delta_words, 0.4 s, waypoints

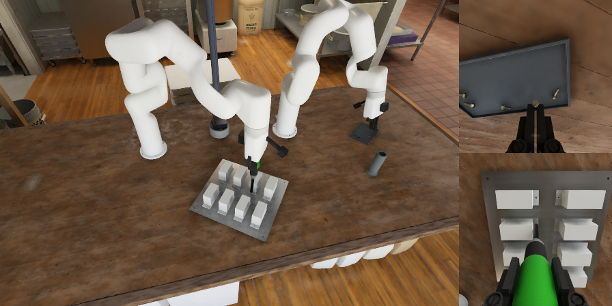R 90 667 616, 4 100 -1, -42 1 -91, 34. L 719 815 1005, 19 94 -27, 82 -1 57, 2. Camera 1624, 0 71 70, 100 0 0

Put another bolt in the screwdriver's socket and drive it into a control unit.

R left 1 down 6 cw 1 close 34 L left 49 up 45 near 44 cw 28 tipright 4 close 2
